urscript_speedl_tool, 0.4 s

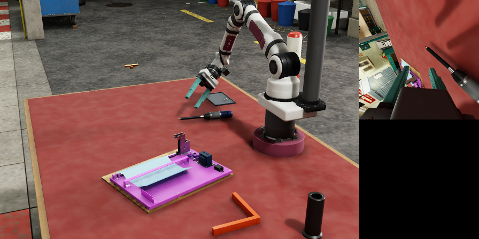R 42 612 1657, -52 50 -69, 63 77 9, 45. Camera 1456, -1 38 92, 100 2 0

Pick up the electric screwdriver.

speedl(in_tool([-0.024, 0.037, -0.032, 0.44, 0.28, 1.05]), a=5)
rq_move(112)
